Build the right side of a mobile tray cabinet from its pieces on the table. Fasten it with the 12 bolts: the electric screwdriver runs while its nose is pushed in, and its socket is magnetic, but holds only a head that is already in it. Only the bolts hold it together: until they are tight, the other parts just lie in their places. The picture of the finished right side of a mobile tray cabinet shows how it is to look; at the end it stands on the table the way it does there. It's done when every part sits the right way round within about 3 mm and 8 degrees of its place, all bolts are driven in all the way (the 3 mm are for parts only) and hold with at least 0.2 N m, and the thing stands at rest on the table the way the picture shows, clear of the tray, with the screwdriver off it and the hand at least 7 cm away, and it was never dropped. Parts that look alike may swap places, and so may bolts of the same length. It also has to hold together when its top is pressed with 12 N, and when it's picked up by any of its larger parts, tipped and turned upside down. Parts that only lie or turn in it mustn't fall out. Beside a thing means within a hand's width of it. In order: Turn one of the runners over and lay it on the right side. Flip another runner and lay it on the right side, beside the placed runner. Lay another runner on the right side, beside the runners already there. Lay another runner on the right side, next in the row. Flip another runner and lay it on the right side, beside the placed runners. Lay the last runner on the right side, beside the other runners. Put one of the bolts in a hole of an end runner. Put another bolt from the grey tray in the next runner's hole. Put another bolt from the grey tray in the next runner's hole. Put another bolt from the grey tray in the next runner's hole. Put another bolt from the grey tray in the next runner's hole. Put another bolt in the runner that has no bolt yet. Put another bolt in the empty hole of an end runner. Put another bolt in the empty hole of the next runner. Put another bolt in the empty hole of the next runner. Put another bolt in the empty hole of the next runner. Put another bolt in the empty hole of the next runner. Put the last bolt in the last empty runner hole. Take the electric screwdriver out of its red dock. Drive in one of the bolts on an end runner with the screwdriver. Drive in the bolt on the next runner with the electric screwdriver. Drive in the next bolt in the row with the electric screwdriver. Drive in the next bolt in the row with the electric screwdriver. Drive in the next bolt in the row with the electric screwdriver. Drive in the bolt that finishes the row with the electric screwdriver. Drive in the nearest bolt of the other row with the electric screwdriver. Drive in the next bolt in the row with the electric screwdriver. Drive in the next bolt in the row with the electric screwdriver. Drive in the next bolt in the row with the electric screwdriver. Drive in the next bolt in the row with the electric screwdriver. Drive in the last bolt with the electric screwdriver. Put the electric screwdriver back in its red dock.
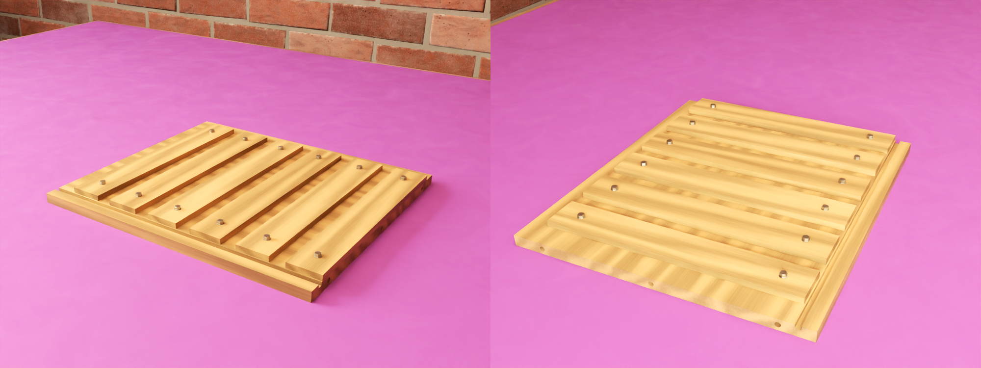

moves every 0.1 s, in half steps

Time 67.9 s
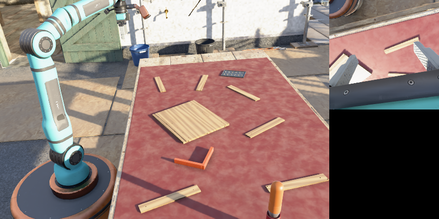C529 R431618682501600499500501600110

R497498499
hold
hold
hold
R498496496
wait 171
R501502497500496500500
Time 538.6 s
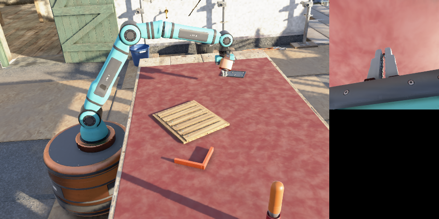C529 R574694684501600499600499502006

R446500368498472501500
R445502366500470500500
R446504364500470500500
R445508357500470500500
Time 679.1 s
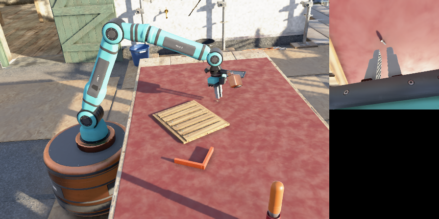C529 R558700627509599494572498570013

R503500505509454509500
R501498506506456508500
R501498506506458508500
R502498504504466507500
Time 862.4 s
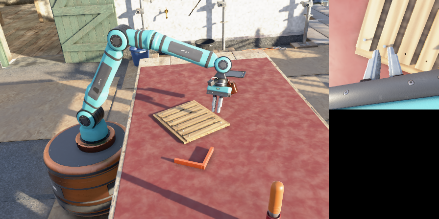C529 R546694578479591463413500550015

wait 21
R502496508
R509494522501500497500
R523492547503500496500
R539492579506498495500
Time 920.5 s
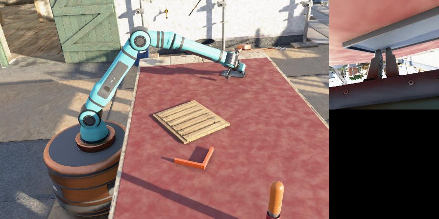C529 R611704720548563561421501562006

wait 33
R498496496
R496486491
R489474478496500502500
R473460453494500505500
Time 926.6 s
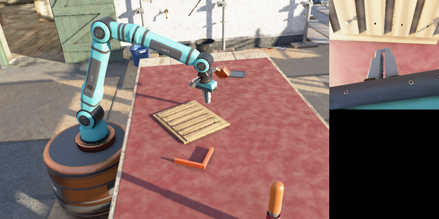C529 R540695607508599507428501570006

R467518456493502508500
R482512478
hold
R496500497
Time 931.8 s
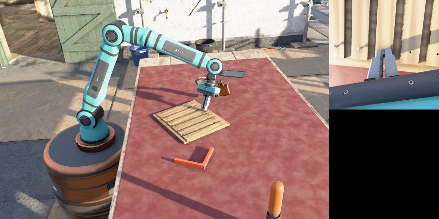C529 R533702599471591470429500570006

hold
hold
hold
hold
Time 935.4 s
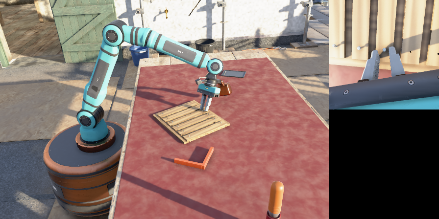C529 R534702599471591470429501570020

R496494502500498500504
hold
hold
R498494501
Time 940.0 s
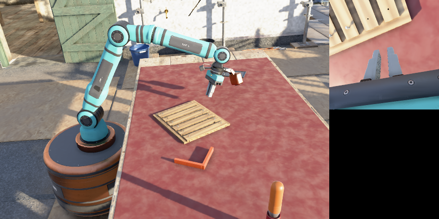C529 R543693621467593486466502594015

R529494595503552492500
R533496593503552492500
R533496591502552490500
R534498588500552491500
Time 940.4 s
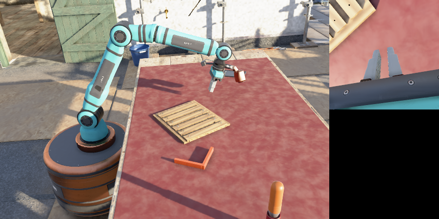C529 R548693638470595497497502600015

R533498586500550491500
R532498587500550491500
R533496586500548491500
R533494586498548492500
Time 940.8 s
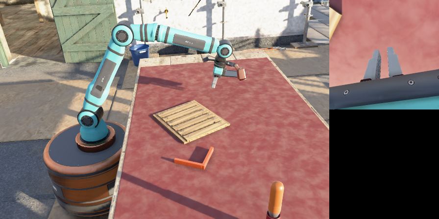C529 R553693651475597505524502597015

R533494586498548492500
R535496585496550493500
R535498585496550493500
R535500585496550493500
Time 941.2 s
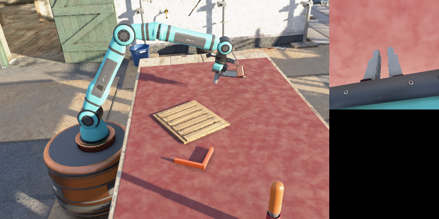C529 R558693663480598508546502589015

R534500583496550493500
R535500585496548493500
R536500583495548494500
R534502583495548494500
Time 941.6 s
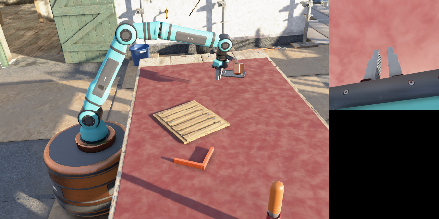C529 R564693677487599511570501571015

R534502582495550494500
R533500580495550494500
R533500580493550495500
R534500582493550495500
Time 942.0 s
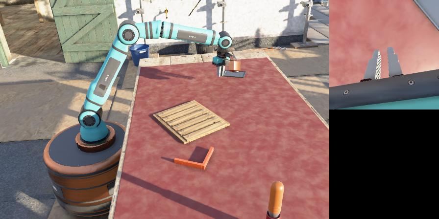C529 R570694690494599510587501550015

R532500582492552497500
R533502584492552497500
R532504582492552497500
R532504582492550497500
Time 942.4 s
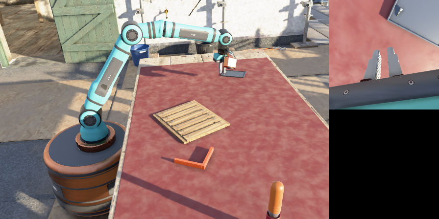C529 R575695703498600506597501523015

R534502577492550497500
R532504578493548499500
R531506576494548501500
R526510576494546501500
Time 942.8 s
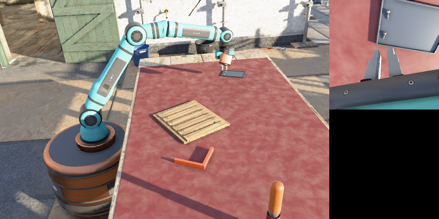C529 R580695716500600502600500497015

R525516573494544501500
R521516561496536500500
R514516542496526500500
R507508523
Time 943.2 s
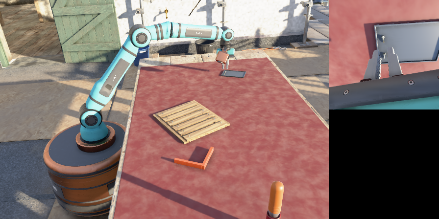C529 R584698725500600499597499477015

hold
R499500503
hold
hold
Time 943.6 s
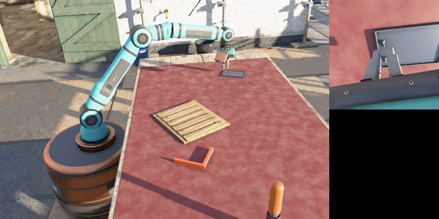C529 R584699727500600498596499473015

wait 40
R499496498500502500503
R500504504
R504514512502504499495
R506524517502504499500
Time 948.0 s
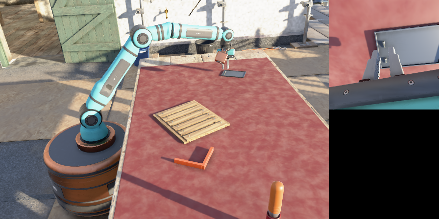C529 R584700728500600498596499472012

R509528518500506500500
R507524514
R504518509
R501510502
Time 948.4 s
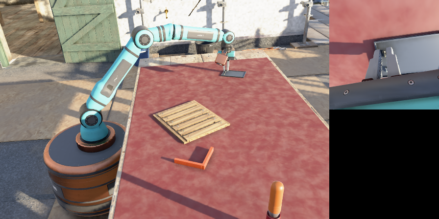C529 R586704731500600498595499470011

R500506500
R501502497
R503500496
R507500496
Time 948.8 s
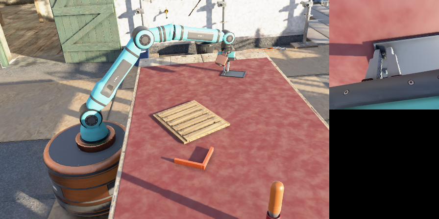C529 R586705731500600498595499470011

R509500496
hold
R504498496
R501498497
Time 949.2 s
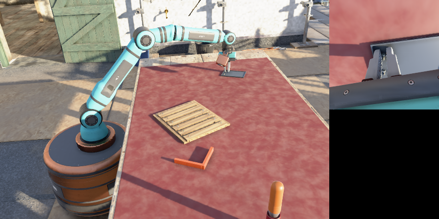C529 R587706730500600498595500470011

R496496497
hold
R496500497
hold
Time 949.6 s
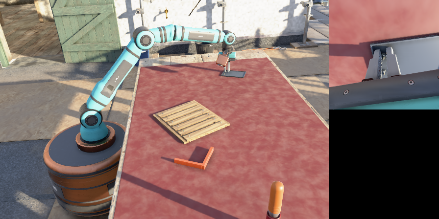C529 R587706730500600498595499470011

hold
hold
R497498499502500499489
hold
hold
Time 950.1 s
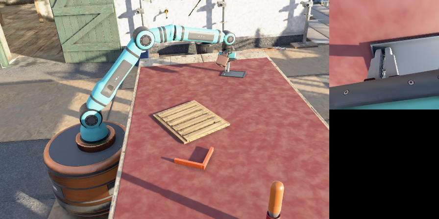C529 R587706730500600499595499470006

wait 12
R499494498
R499488498
R501480493
R499474485
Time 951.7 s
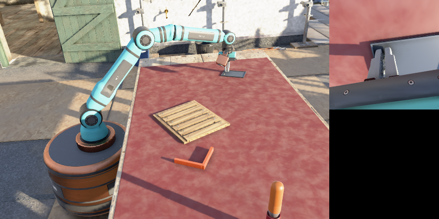C529 R587705730500600499595499470006

R498474479
R499480476
R499488480
hold
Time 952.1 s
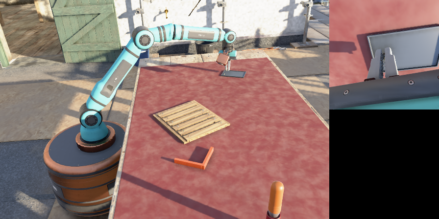C529 R588702727500600499595499470006

R497496495500488500500
R496496497500466500500
R496498497500434500500
R497498499500402500500
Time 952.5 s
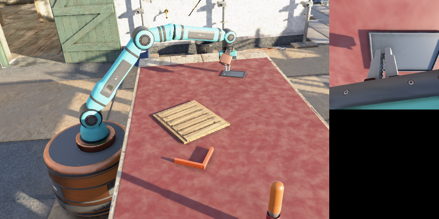C529 R587702726500600499599500490006

R497498499500380500500
R499496498499368498500
R499496498499362498500
R499496498501360497500
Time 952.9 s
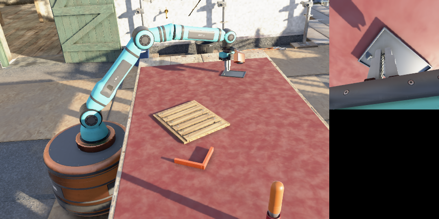C529 R587702726500600498582501557006

R499496498502360499500
R499496498502360499500
R499496498500360500500
R499498498500360500500
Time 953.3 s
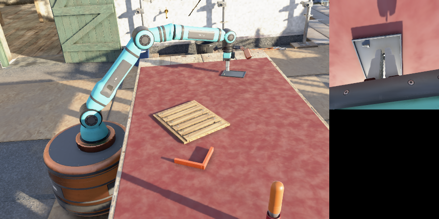C529 R588702726500600498521502598006

R499498498500360500500
R499496498502360499500
R498496496502358499500
R498494496502358499500
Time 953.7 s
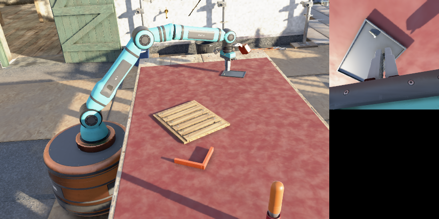C529 R588702726501600498447502585006

R498496496500372500500
R499496498500394500500
R497498499501426502500
R497498499501458502500
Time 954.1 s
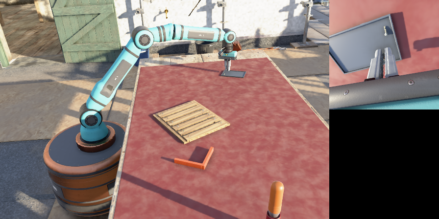C529 R588702726501600498410501544006

R497502499
R497508499
R497514499
R499518498
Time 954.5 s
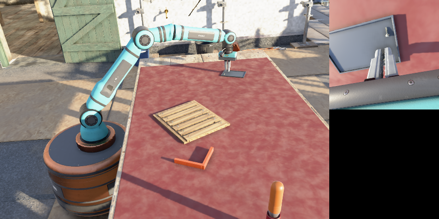C529 R588704726500600499408501540006

R499516498
R499512498
hold
R499500498500500500514
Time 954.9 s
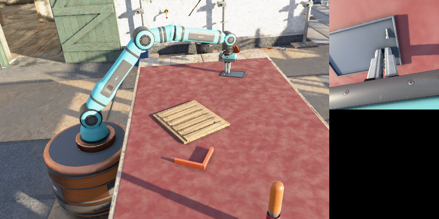C529 R588706726500600499408501540006

R499498498500498500504
hold
hold
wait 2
R497498499
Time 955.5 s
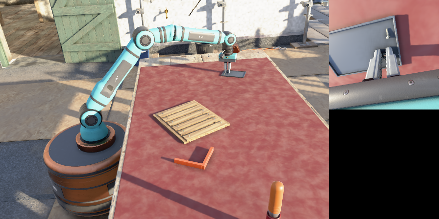C529 R588706726500600499408501539010

R498492501502502499505
R499482503505502497504
R502472508514500493500
R504460513523500489500
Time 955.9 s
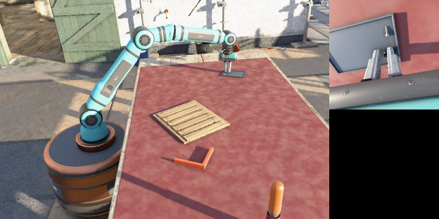C529 R588704727502600502408501539014

R507460514529500486500
R505466515527500487500
R504478512520500490500
R502488508513500494500
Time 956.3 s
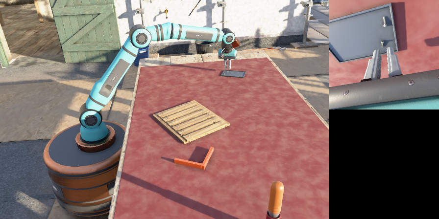C529 R589700730508598516408501539014

R502492504
hold
hold
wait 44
R497496499502500499500
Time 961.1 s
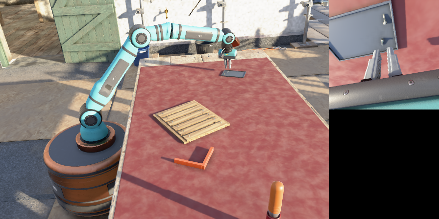C529 R590699730509598517408501540014

R496496497504504498500
R496496496507508496500
R496498493514514493500
R496498493522522489503
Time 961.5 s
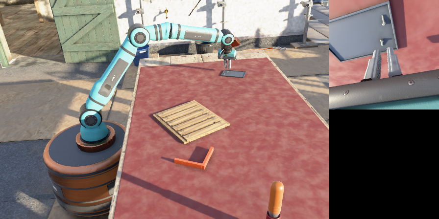C529 R589699730512597521410501544015

R498498492526528485500
R498500492530530483495
R499500494532526480500
R499502494535520476500
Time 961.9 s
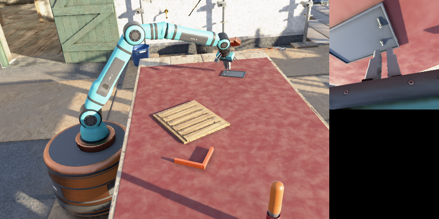C529 R589700729524591534418501557012

R497502495538512472500
R496502496540506472500
R497504495539502470500
R499506494539502470500
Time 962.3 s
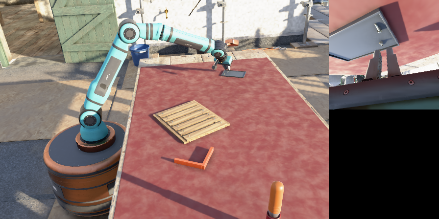C529 R589701728538578551420501559012

R499508494535502472500
R499508494529502477500
R499506494521500483500
R499508498
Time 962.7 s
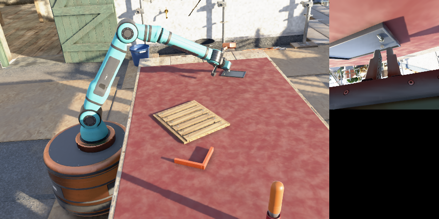C529 R589703728547564561420501560012

R498506501
R496506502
R497504499
hold
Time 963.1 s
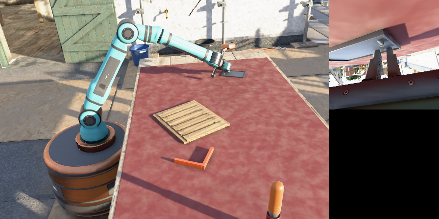C529 R589704728547563562420501560012

hold
hold
hold
R497496499500500500488
hold
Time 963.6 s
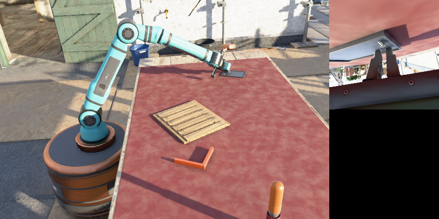C529 R589704728547563562420501560006

hold
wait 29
R498492496
R496482491
R487468473497500504500
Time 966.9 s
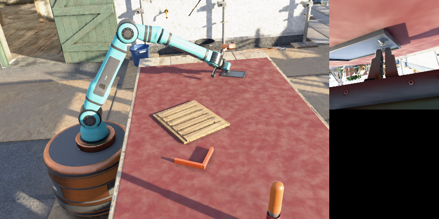C529 R589704728547563562420501560006

R472456447492498506500
R457452417487498511500
R442454395482498513500
R432460380478496515500
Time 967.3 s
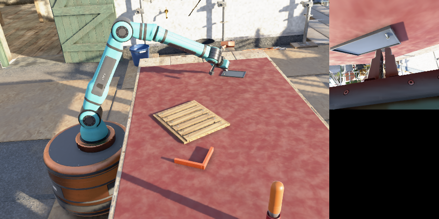C529 R582697715543569558419501559006

R426468367477496516500
R425474361476496519500
R425480356474496520500
R424486359474496520500
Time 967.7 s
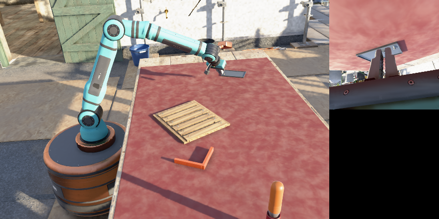C529 R571693694535579550418501557006

R422490360473496518500
R421494358473496518500
R424498359473496518500
R424502359473496518500
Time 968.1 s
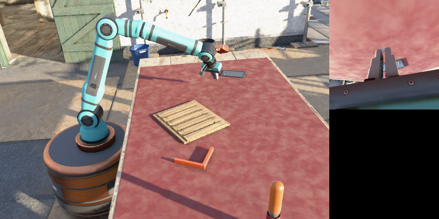C529 R561692675528587540417501555006

R424506359475496517500
R423506357475496517500
R421504358475496517500
R421504358473496518500
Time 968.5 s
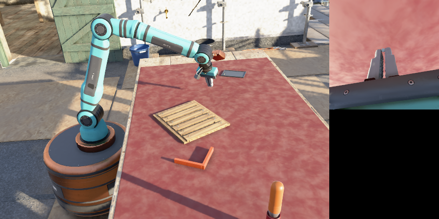C529 R548693650518594528415501553006

R423506357471496519500
R423506357471496519500
R424508359473496518500
R426510367475496517500
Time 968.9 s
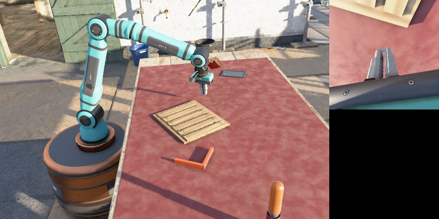C529 R537694628509599514414501551006

R433516382476496514500
R445520402481496512500
R462522432487498509500
R478518460491498504500
